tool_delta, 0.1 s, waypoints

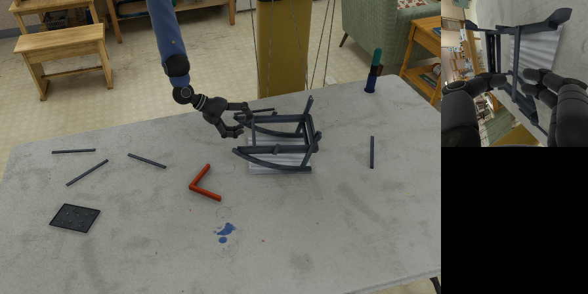R 33 889 1113, 81 58 -3, -58 81 3, 26, tips 0 -25 159, 15 23 160, -15 23 160. Base. Camera 1038, -5 66 75, 100 7 0

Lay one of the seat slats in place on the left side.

R500493503471501499501t500499500i500500499m500500500 B500500500
